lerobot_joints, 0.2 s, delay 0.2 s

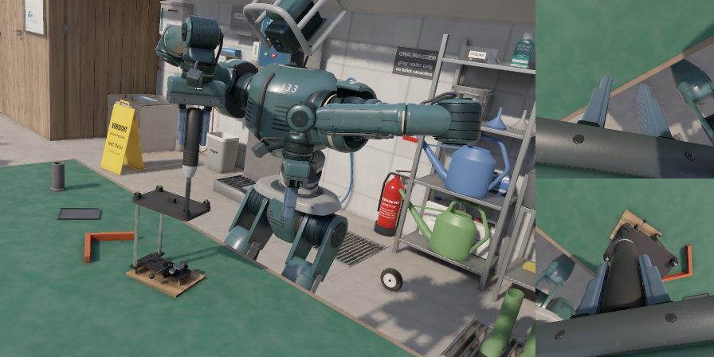R joints 112 -10 -93 55 -68 97 5, 469 108 1126, 0 0 -100, 87 -50 0, 32. L joints 126 70 -124 137 -82 82 17, 310 262 991, 1 1 -100, -71 -71 -1, 30. Torso joints 402. Base. Camera 1056 824 1348, -73 -62 -30, -67 73 13
{"right_j1.pos": 112.4, "right_j2.pos": -10.2, "right_j3.pos": -93.3, "right_j4.pos": 54.7, "right_j5.pos": -67.9, "right_j6.pos": 96.6, "right_j7.pos": 5.5, "right_grip.pos": 30, "left_j1.pos": 125.8, "left_j2.pos": 70.3, "left_j3.pos": -123.9, "left_j4.pos": 136.6, "left_j5.pos": -81.9, "left_j6.pos": 82.1, "left_j7.pos": 17.5, "left_grip.pos": 27, "t1.pos": 402.0, "forward.pos": 0.0, "left.pos": 0.0, "turn_left.pos": 0.0}

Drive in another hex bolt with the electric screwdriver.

{"right_j1.pos": 112.0, "right_j2.pos": -10.1, "right_j3.pos": -93.6, "right_j4.pos": 55.1, "right_j5.pos": -68.1, "right_j6.pos": 96.3, "right_j7.pos": 5.7, "right_grip.pos": 0, "left_j1.pos": 125.8, "left_j2.pos": 70.3, "left_j3.pos": -123.9, "left_j4.pos": 136.5, "left_j5.pos": -81.9, "left_j6.pos": 82.1, "left_j7.pos": 17.4, "left_grip.pos": 27, "t1.pos": 401.7, "forward.pos": -0.1, "left.pos": 0.2, "turn_left.pos": 0.0}
